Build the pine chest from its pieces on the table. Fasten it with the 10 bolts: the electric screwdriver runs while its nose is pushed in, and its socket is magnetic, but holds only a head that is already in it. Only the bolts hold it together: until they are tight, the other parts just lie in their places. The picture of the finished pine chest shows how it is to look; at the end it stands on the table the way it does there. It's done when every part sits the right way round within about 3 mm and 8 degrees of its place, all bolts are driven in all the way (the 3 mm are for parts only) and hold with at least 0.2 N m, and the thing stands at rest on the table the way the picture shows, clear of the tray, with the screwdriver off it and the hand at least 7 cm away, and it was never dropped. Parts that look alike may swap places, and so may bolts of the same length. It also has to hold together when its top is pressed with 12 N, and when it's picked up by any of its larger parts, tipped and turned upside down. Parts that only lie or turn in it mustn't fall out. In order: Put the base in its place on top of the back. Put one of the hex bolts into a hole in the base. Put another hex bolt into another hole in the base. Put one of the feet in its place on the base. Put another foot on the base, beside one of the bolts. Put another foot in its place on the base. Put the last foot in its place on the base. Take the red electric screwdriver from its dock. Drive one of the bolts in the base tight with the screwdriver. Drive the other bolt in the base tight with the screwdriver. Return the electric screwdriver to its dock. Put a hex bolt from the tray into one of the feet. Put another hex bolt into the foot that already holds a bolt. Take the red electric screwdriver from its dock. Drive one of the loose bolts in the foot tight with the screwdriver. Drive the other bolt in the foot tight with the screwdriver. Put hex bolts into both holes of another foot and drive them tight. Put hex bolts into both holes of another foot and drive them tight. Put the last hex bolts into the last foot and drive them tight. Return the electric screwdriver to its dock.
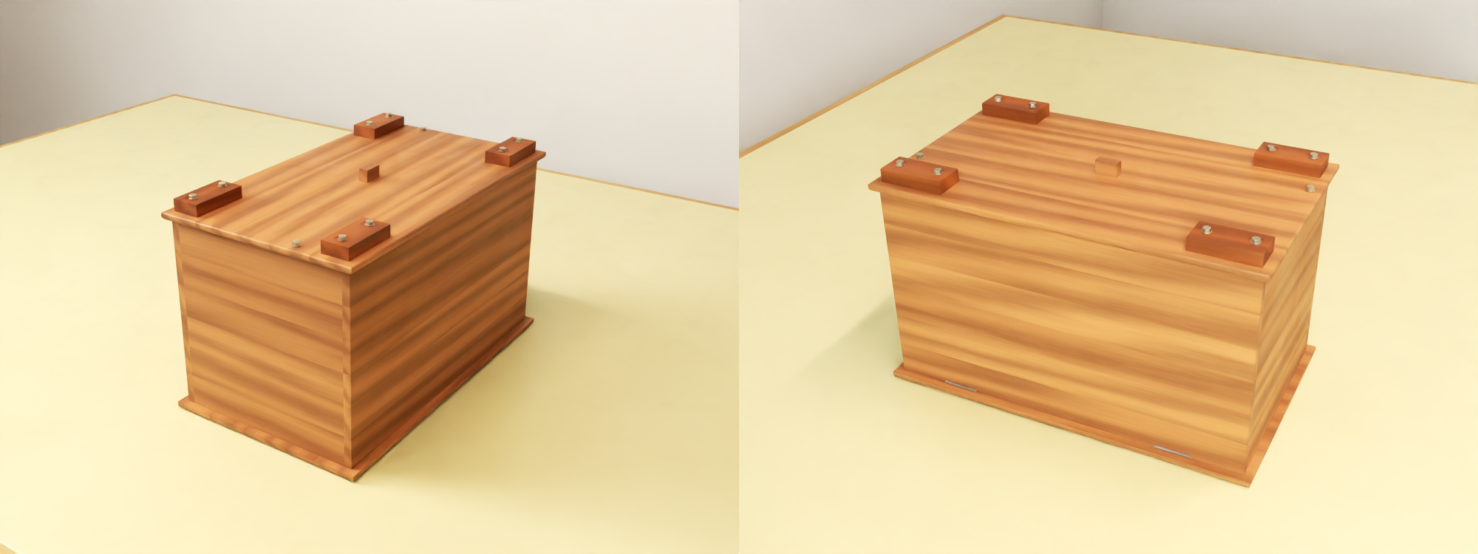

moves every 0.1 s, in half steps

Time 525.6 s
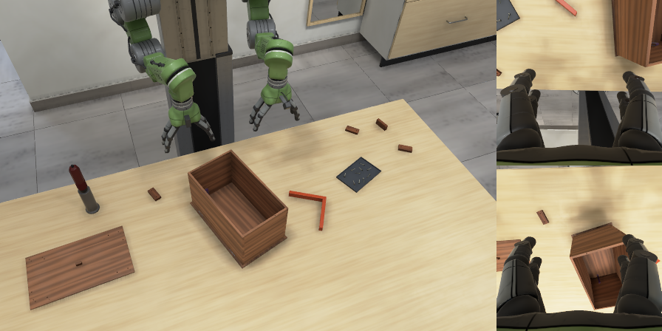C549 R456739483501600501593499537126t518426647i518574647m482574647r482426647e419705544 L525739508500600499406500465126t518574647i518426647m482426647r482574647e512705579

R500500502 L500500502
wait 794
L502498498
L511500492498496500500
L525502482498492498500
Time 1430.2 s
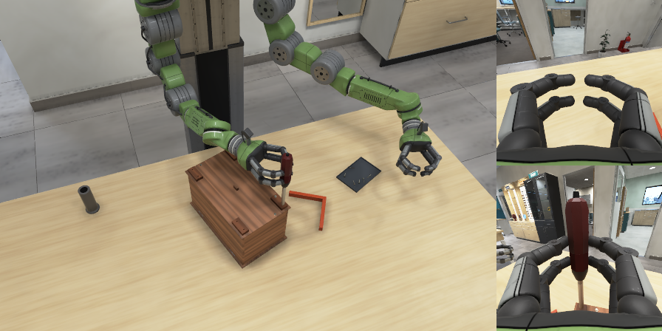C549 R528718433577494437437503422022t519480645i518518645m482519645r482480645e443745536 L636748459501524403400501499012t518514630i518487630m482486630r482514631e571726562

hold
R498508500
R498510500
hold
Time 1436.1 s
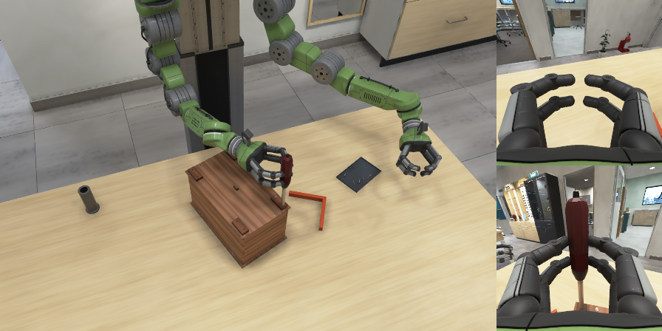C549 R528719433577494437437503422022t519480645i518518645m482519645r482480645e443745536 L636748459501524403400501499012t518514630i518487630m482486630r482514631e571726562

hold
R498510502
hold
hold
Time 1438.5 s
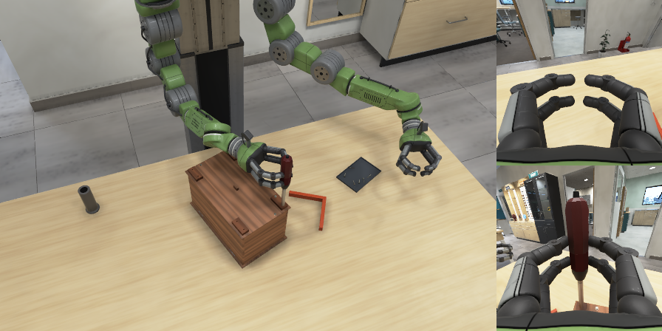C549 R528720433577494437437503422022t519480645i518518645m482519645r482480645e443746537 L636748459501524403400501499012t518514630i518487630m482486630r482514631e571726562

hold
hold
R496510499t499521491i500464481m500464481r500533484
Ri500465481m500465481
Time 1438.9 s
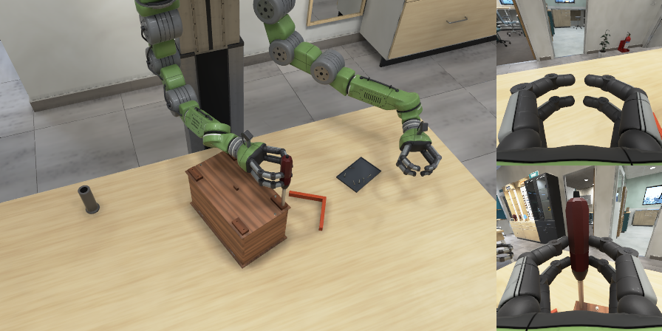C549 R528720433577494437437503422022t519480645i518519645m482519646r482481645e443746537 L636748459501524403400501499012t518514630i518487630m482486630r482514631e571726562

R498512500
Rr500534483
Rt500523490i500466482
Rm500466482
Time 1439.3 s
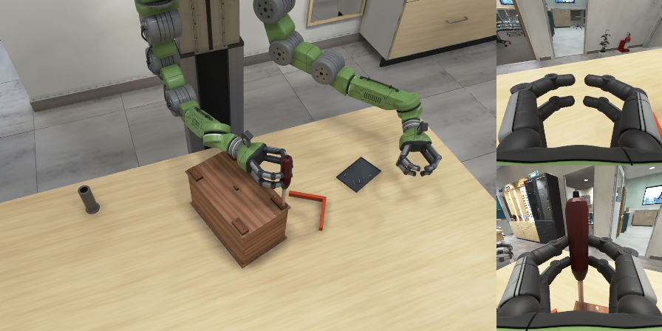C549 R528720433577493437437503422022t519480645i518518645m482519645r482480645e443746537 L636748459501524403400501499012t518514630i518487630m482486630r482514631e571726562

hold
hold
hold
hold
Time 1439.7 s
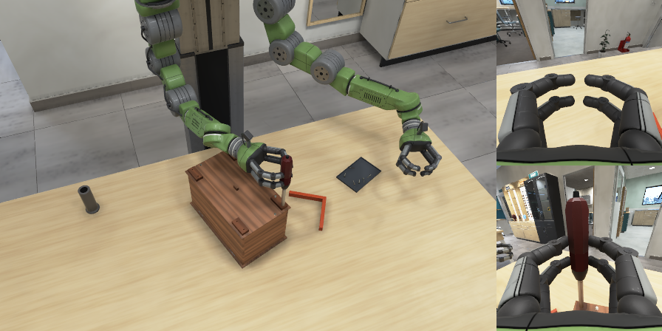C549 R528720433577493437437503422022t519480645i518518645m482519645r482480645e443746537 L636748459501524403400501499012t518514630i518487630m482486630r482514631e571726562

hold
hold
hold
hold
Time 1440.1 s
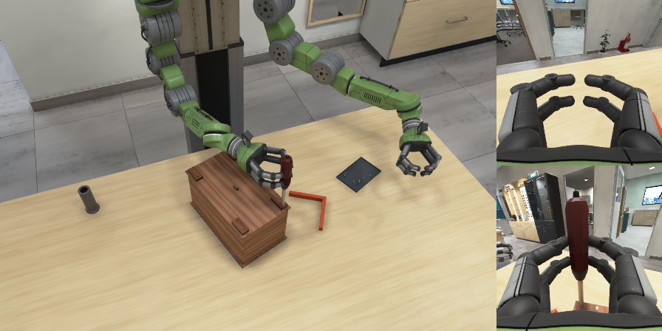C549 R528720433577493437437503422022t519480645i518518645m482519645r482480645e443746537 L636748459501524403400501499012t518514630i518487630m482486630r482514631e571726562

hold
hold
R498506502
R498500502
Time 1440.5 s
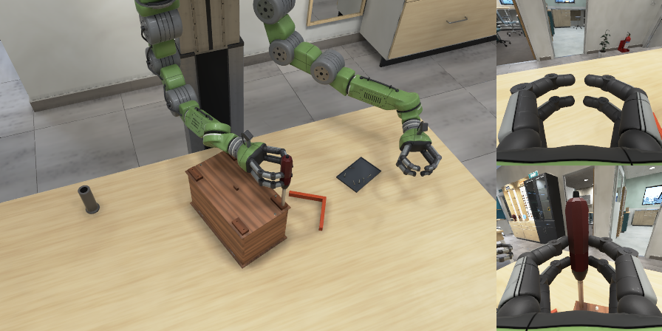C549 R528720433577494437437503422022t519480645i518518645m482519645r482480645e443746537 L636748459501524403400501499012t518514630i518487630m482486630r482514631e571726562

R498496500
R498494500
R498492502
R498488502
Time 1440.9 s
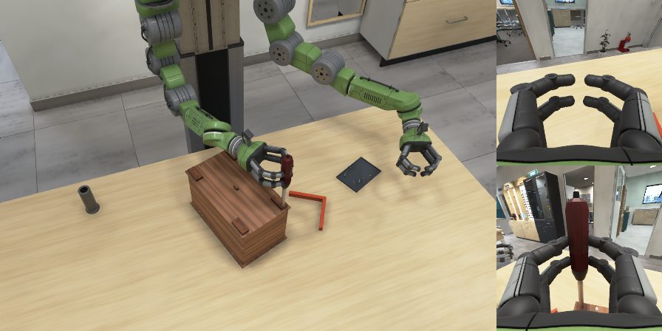C549 R528719432577495437437503422022t519480645i518518645m482519645r482480645e443745536 L636748459501525403400501499012t518514630i518487630m482486630r482514631e571726562

R498482502
R495478503
R495482503
hold
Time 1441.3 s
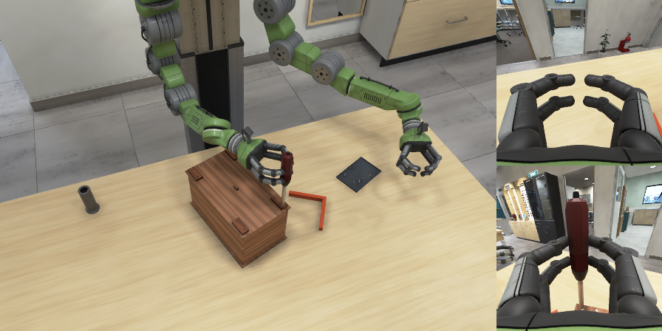C549 R528716433577494437437503422022t519480645i518518645m482519645r482480645e443744536 L636748459501524403400501499012t518514630i518487630m482486630r482514631e571726562

hold
R498496502
hold
Re503508494
hold
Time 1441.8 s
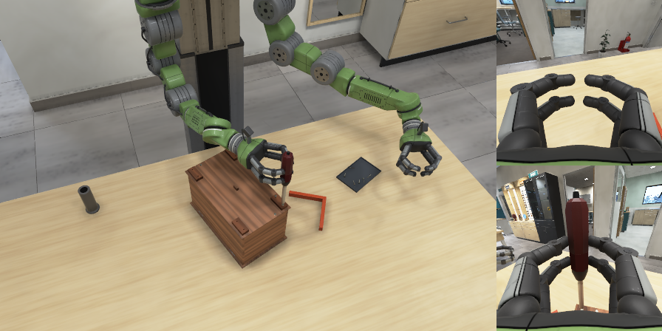C549 R528716433577494437437503422022t519480645i518518645m482519645r482480645e444745536 L636748459501524403400501499012t518514630i518487630m482486630r482514631e571726562

hold
hold
hold
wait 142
R496496501
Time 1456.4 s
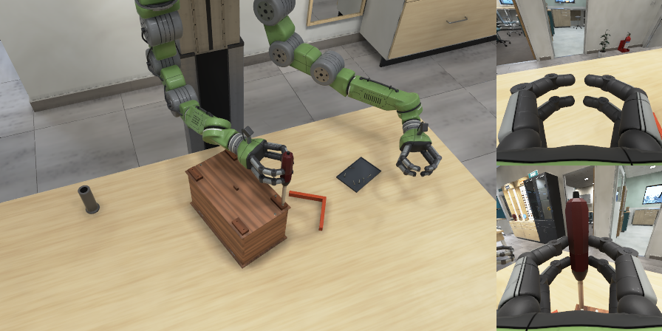C549 R529716433577494437437503422022t519480645i518518645m482519645r482480645e444745536 L636748459501525403400501499012t518514630i518487630m482486630r482514631e571727562

R495490503500498500500
R493482505500494500500
R488470510498488500500
R484468514498482500500
